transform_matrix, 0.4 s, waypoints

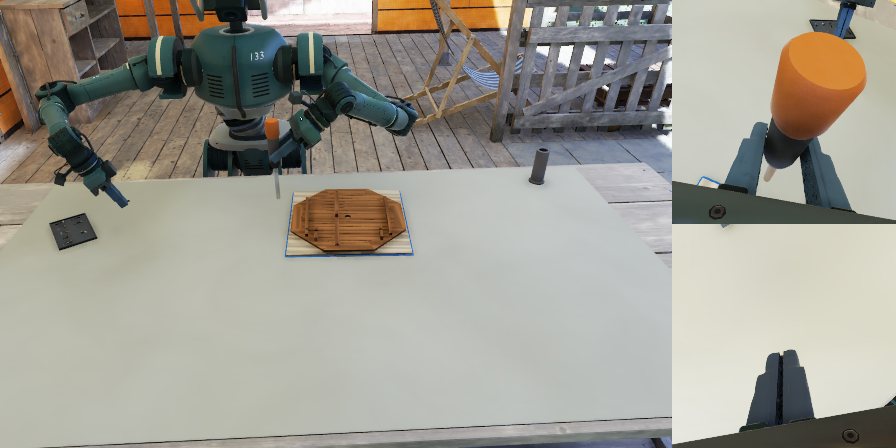R 398 -307 85, -13 40 -91, -95 -31 0, 2. L 453 117 238, 13 -79 -60, -99 -17 0, 29. Base. Camera 1610 221 793, -83 3 -55, 5 100 -1
right matrix: 0.285 -0.950 -0.130 0.398 -0.862 -0.313 0.400 -0.307 -0.420 -0.002 -0.907 0.085; gripper: 0.002
left matrix: 0.105 -0.986 0.131 0.453 -0.595 -0.168 -0.786 0.117 0.797 0.005 -0.604 0.238; gripper: 0.029
base: 0.000 0.000 0.000

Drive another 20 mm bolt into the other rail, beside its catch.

right matrix: 0.129 -0.985 -0.111 0.397 -0.732 -0.170 0.660 -0.210 -0.669 -0.004 -0.743 0.097; gripper: 0.000
left matrix: 0.104 -0.986 0.132 0.433 -0.588 -0.168 -0.791 0.068 0.802 0.005 -0.597 0.266; gripper: 0.000
